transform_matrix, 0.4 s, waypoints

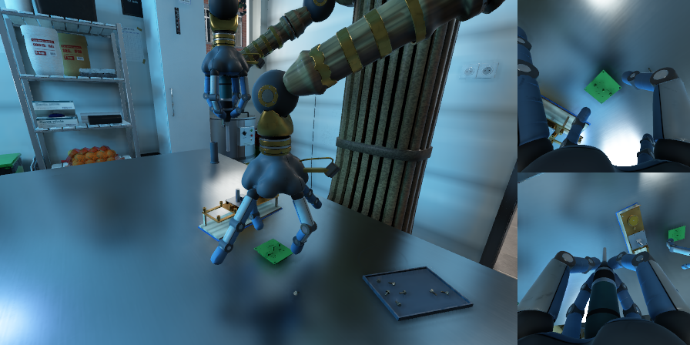R 579 -137 287, -1 -2 -100, 86 51 -2, 26, tips 0 -22 176, 23 0 175, 1 23 176, -23 0 176. L 648 185 61, -5 0 -100, -7 100 0, 91, tips 0 58 179, 146 0 158, 0 -53 179, -143 0 161. Base. Camera 945 519 345, -57 -76 -32, -80 60 1
right matrix: -0.510 0.860 -0.014 0.579 0.860 0.510 -0.023 -0.137 -0.012 -0.024 -1.000 0.287; gripper: 0.026; thumb: 0.000 -0.022 0.176; index: 0.023 0.000 0.175; middle: 0.001 0.023 0.176; ring: -0.023 0.000 0.176
left matrix: -0.996 -0.071 -0.046 0.648 -0.071 0.997 0.000 0.185 0.046 0.004 -0.999 0.061; gripper: 0.091; thumb: 0.000 0.058 0.179; index: 0.146 0.000 0.158; middle: 0.000 -0.053 0.179; ring: -0.143 0.000 0.161
base: 0.000 0.000 0.000

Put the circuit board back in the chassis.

right matrix: -0.510 0.860 -0.014 0.579 0.860 0.510 -0.022 -0.137 -0.012 -0.023 -1.000 0.288; gripper: 0.011; thumb: -0.001 -0.003 0.164; index: -0.009 0.002 0.152; middle: 0.000 -0.013 0.149; ring: 0.011 0.002 0.152
left matrix: -0.995 -0.081 -0.052 0.646 -0.081 0.997 -0.008 0.179 0.053 -0.004 -0.999 0.049; gripper: 0.043; thumb: 0.000 0.043 0.175; index: 0.142 0.000 0.161; middle: 0.000 -0.034 0.172; ring: -0.141 0.000 0.162
